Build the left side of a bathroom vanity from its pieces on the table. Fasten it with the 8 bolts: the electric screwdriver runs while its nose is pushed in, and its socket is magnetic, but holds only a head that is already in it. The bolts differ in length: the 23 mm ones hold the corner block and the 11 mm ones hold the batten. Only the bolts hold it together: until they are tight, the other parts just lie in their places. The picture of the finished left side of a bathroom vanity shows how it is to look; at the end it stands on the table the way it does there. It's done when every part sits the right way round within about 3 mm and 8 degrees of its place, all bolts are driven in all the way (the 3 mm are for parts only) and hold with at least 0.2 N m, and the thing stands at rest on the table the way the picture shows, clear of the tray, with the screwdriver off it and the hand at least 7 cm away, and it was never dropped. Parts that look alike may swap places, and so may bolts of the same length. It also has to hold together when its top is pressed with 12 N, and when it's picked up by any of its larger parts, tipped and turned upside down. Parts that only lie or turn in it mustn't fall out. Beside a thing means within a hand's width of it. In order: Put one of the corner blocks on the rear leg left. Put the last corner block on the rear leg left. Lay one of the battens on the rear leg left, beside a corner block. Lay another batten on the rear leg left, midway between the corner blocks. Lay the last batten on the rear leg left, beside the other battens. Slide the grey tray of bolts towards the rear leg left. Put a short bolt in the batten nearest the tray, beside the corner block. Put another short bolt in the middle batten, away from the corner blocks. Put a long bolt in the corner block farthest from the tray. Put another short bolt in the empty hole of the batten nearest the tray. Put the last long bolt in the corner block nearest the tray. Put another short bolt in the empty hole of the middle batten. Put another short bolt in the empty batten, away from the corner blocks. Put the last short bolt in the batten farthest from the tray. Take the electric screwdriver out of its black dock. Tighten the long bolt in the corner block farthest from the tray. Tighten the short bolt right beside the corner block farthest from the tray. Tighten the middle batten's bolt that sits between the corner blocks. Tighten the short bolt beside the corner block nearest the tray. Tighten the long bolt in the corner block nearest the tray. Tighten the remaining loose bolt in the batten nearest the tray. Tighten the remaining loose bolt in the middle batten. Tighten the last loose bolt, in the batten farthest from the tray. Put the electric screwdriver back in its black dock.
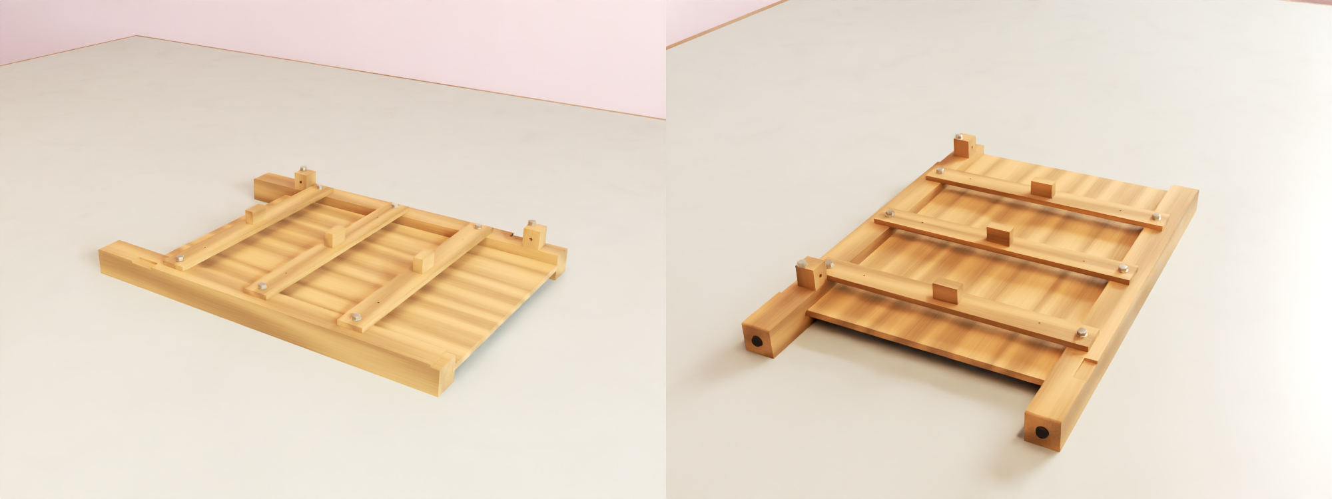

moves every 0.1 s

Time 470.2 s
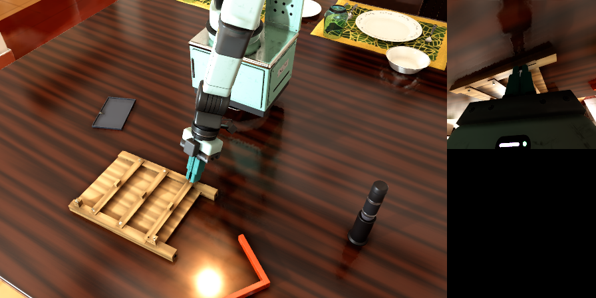C545 R478694417476593473574500433006e512561432

R500502500
R500502500
hold
R500501500
hold
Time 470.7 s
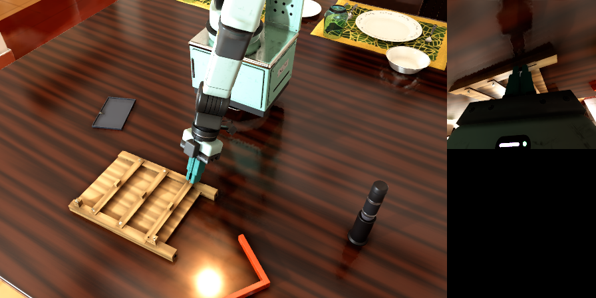C545 R478695417476593473574500433006e512562431

hold
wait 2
Re487497501
hold
hold
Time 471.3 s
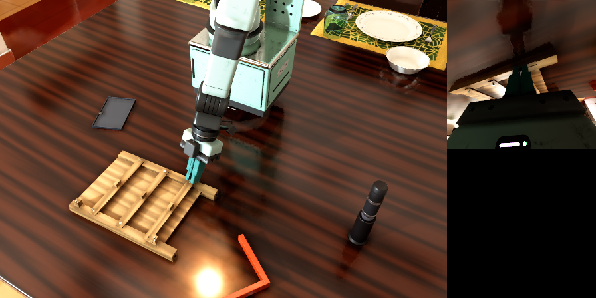C545 R477695417476593473574500433006e509561432

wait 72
R500500500500500500514
R500500500500500500507
hold
hold
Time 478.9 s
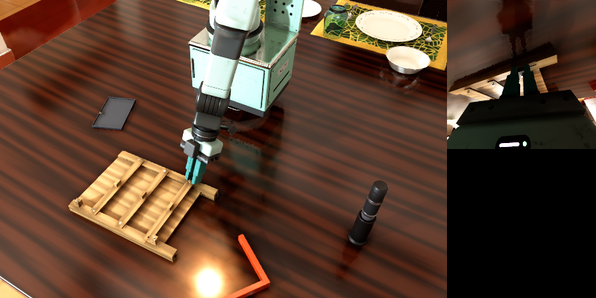C545 R478695417476593473574500433013e509561432

R500499500
R500494500
R499488501
R492481508501501499500
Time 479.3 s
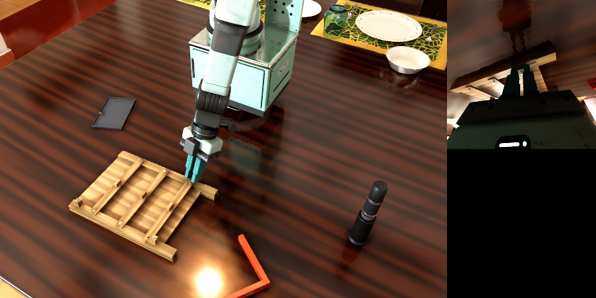C545 R477693417476593473574500433013e509558433

R483477517503503497500
R476482525506506494500
R472490529509509491500
R471496529510511489500
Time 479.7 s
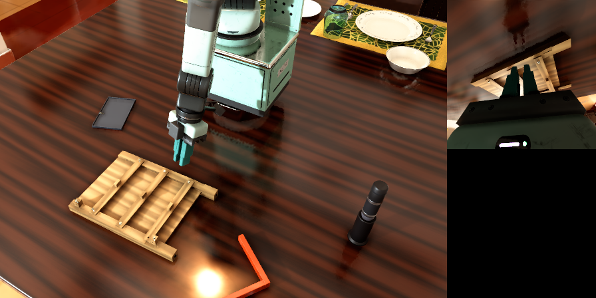C545 R469686426481597482569500427013e494549441

R472498528510511488500
R474499527510511488500
R475499526509511488500
R473499526509512487500
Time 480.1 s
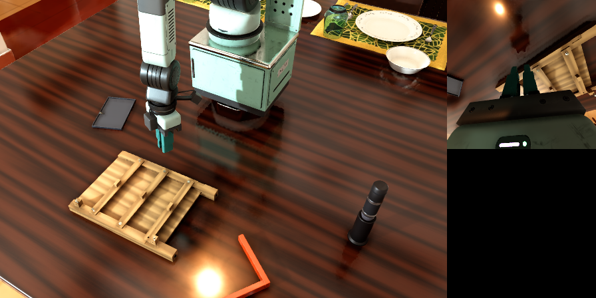C545 R457685438497600498556500417013e468546453

R472499526508511486500
R472499526508511486500
R474500526507511486500
R474500526506511486500
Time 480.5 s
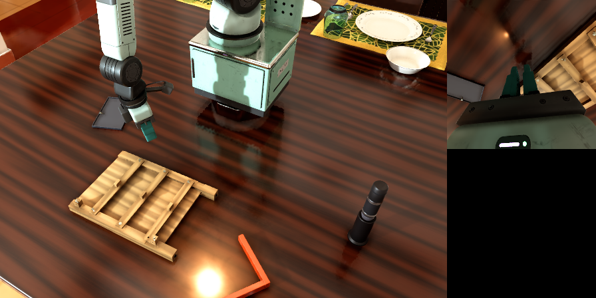C545 R446685449517598508542500409013e447550469

R473500526506511486500
R473500525505512486500
R473501526505512485500
R474501526504511485500
